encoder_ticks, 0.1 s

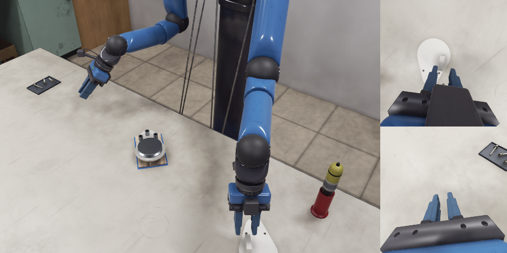R joints 4 -15 114 -21 -62 -149, 470 -308 66, 56 -35 -75, -52 -85 0, 21. L joints 25 30 65 -3 -81 12, 607 470 57, 19 15 -97, 60 -80 0, 30. Torso joints 677. Base. Camera 1096 659 818, -61 -46 -65, -60 80 0
2089,1881,3342,1814,1340,357,21,2328,2386,2789,2013,1127,2189,30,677,0,0,2048

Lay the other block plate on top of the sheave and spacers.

2089,1880,3342,1814,1341,357,21,2339,2396,2768,2014,1150,2173,30,677,0,0,2048
